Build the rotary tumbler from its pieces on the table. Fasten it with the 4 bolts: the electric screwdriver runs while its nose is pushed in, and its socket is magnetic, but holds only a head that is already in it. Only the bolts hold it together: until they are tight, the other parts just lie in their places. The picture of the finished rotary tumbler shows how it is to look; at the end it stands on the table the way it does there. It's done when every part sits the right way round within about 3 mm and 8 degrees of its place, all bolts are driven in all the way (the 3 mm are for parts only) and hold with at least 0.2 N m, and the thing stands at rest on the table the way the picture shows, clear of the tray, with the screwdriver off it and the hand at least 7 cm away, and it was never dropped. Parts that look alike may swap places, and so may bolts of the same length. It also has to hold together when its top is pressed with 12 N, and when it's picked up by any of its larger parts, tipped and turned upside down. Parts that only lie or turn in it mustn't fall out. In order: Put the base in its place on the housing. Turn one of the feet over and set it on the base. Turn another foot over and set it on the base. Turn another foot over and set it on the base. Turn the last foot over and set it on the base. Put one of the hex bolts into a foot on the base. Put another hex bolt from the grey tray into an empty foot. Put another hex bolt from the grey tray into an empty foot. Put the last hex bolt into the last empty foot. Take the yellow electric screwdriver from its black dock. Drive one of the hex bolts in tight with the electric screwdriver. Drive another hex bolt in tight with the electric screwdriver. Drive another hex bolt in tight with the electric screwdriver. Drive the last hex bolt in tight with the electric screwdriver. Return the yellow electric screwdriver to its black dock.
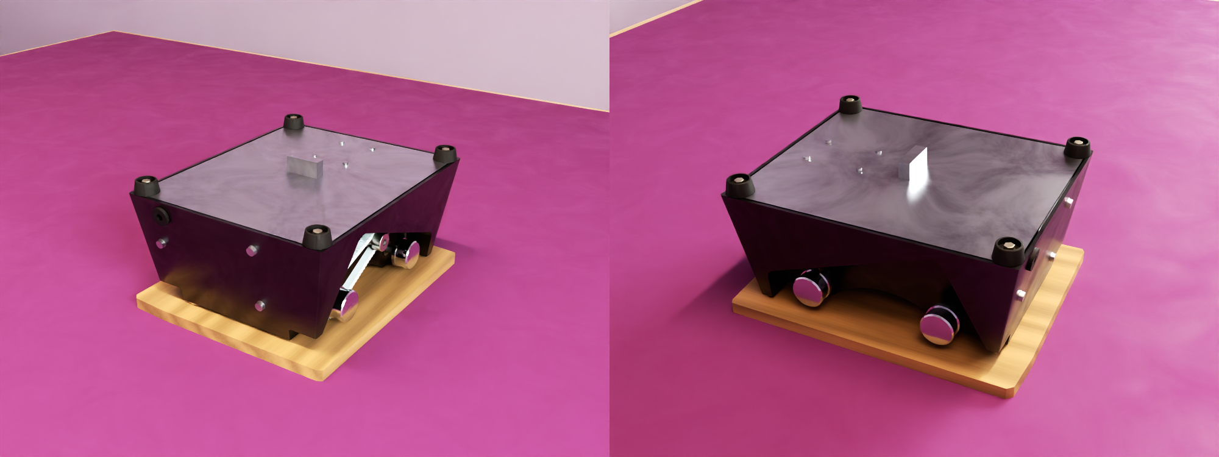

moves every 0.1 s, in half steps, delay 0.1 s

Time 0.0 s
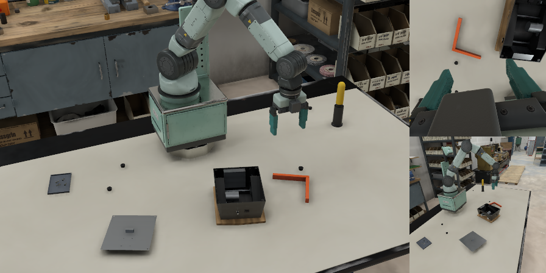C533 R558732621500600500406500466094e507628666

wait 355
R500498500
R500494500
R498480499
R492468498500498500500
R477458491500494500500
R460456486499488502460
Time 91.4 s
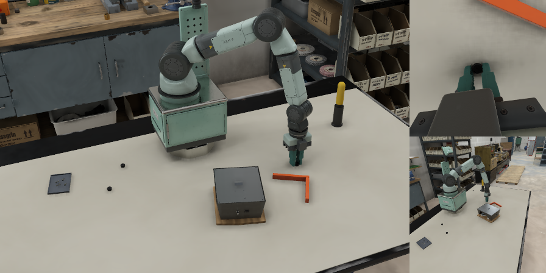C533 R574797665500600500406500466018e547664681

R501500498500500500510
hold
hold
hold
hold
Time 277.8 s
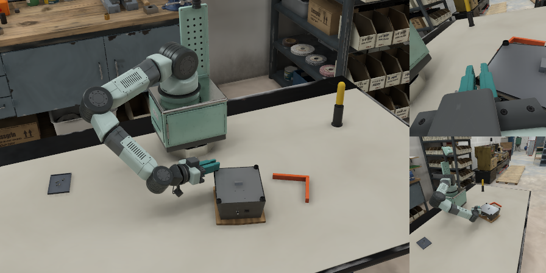C533 R499770629580517557558501419012e400711636

hold
hold
hold
hold
hold
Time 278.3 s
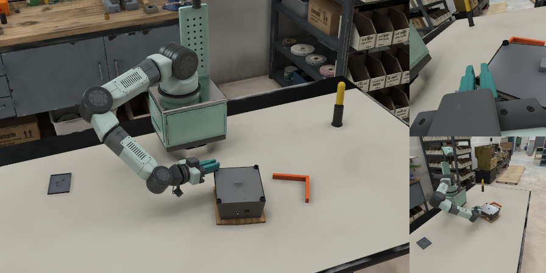C533 R499770629580517557558501419012e400711636

hold
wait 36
R500500500
R500498500
R498488499
R496470500
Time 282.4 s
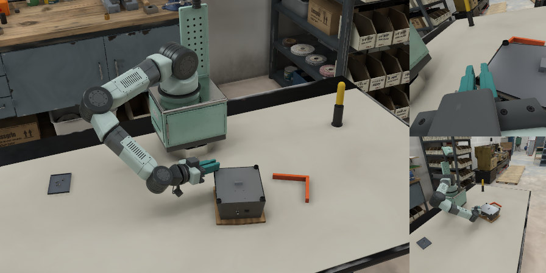C533 R499770629580517557558501419012e400711636

R478458501498502503503
R453454501492502509500
R425458498487504518496
R404470497483506525500
R393482498481506528500
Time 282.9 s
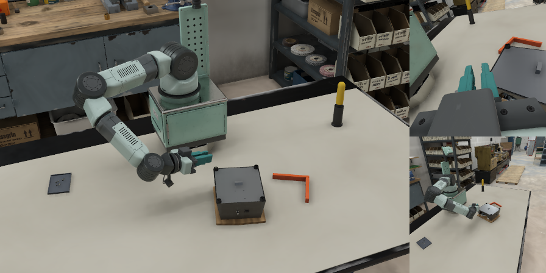C533 R488759629579528554556500417014e393692645

R389490496481504528500
R387496495483504529500
R387500499483506529500
R390504503483506529500
R394506503483506529500
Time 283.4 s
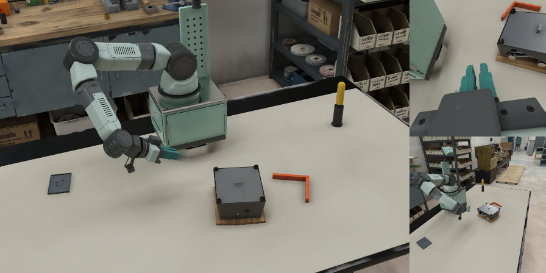C533 R459758628571556542551500414011e389671661

R390508503483506529500
R391508504484506528500
R385508507486504529500
R379510506485504530500
R375512508485506530500
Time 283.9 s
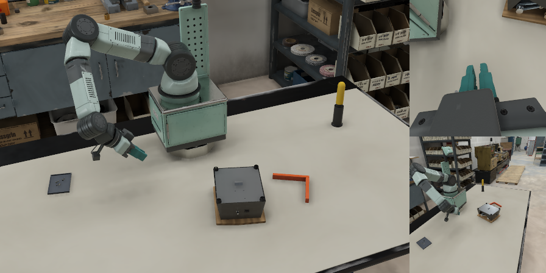C533 R433759629557576530547500412011e389661672

R380516511486506529500
R388520513486506529500
R391524515487506530500e499490534
R392528518487506530500
R391534520487506530500
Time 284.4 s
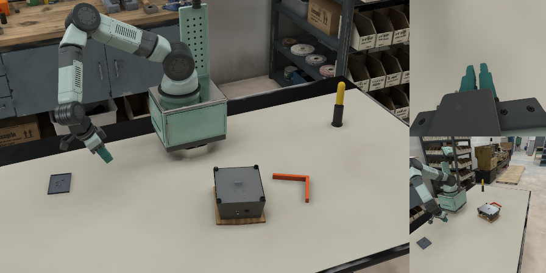C533 R399765633534593516542500409011e389655684

R395536522488504528500
R391540524488504528500
R394546524488506528500
R397554521488506528500
R410566519491504523500
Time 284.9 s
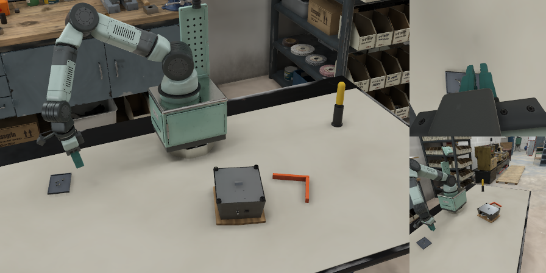C533 R372775638511599504537500407011e386659688

R427578518493502517500
R452576511496502511500
R473562507
R487544502
R497522498
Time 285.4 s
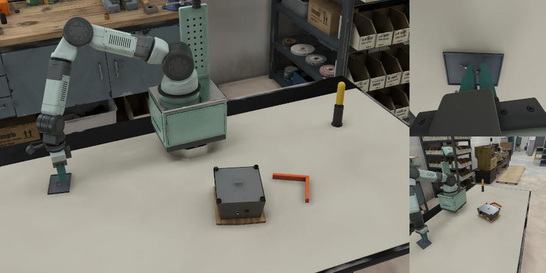C533 R357792642500600500535500406011e381669686

hold
hold
hold
hold
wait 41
R500504500
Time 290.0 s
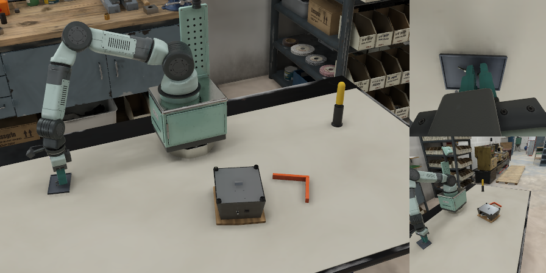C533 R357794642500600500535500406011e381671685

R499508502
R499508502
R500508500
R500506500
R500506500
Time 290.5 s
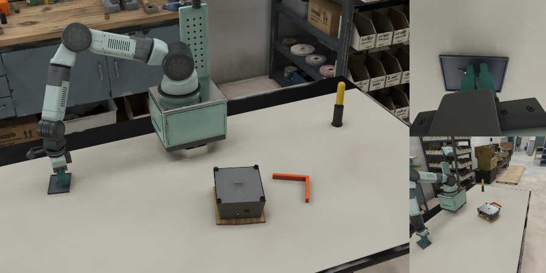C533 R357796642500600500535500406011e381672685

R501504498
R501504498
hold
R497502501
R497502501
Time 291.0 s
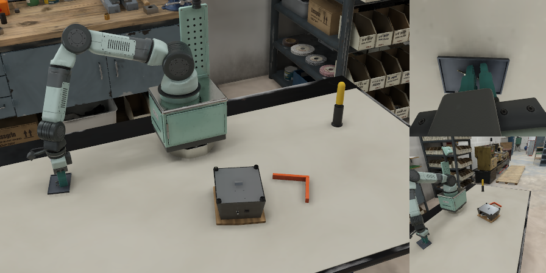C533 R357797642500600500535500406011e380673685

R500502500
R500500500
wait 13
R500500500500500500497
hold
R500500500500500500497
hold
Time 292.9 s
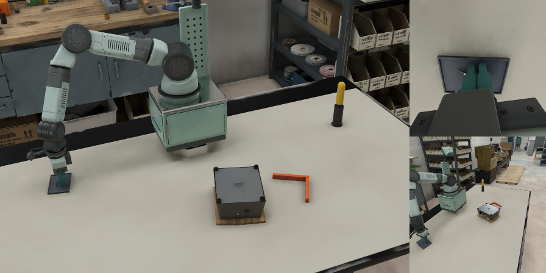C533 R357797642500600500535500406006e380673685

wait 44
R500496500
R500490500
R500476500
R502458497501500498500
R516436493501500494500
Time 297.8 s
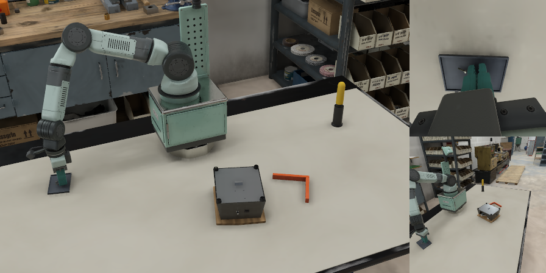C533 R357795642500600500535500406006e381671685

R534424490504502489500
R558416480508502479500
R579422472510502471500
R593432464512504468500
R599446461512504468500
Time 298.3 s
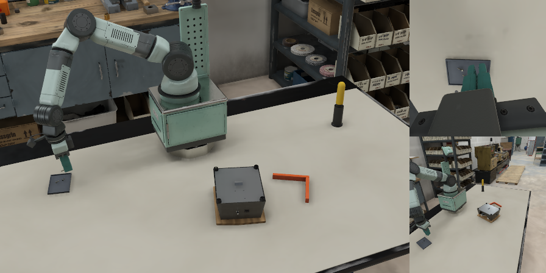C533 R368776638514599505534500406006e385660688

R605454459512504468500
R608460461510502467500
R607464460510502467500
R606468462510504467500e497518473
R604474461512504468500
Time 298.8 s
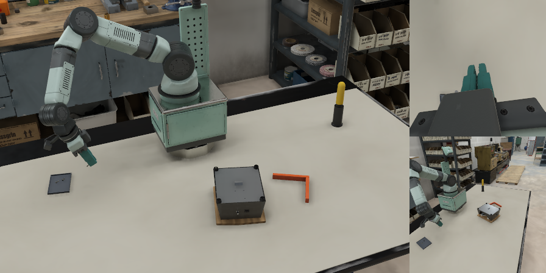C533 R397763627543589514531500405006e387660680

R607476456512504468500
R606482453509504468500
R601486455508504470500
R599486458508502470500
R598482460508502470500
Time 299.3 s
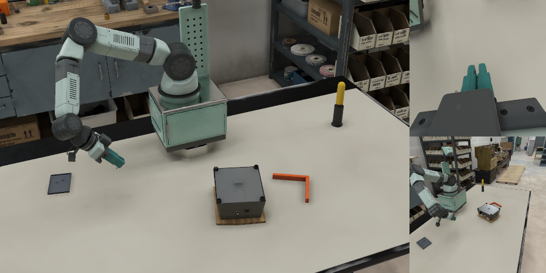C533 R422758617564574519528500404006e387666671

R605482459508504470500
R608486459508504470500
R606494458507504472500
R610500455507504472500
R607502456507504472500
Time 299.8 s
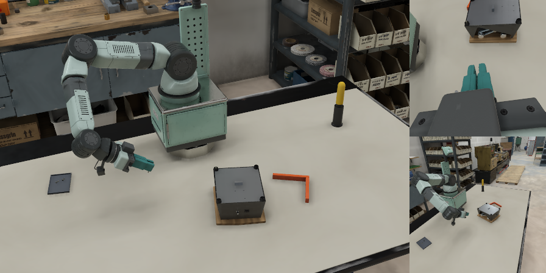C533 R451754605583551522526501403006e388680656

R608500459505504471500
R606502458507504472500
R607506456507504472500
R605510459506502474500
R597514464504504477500
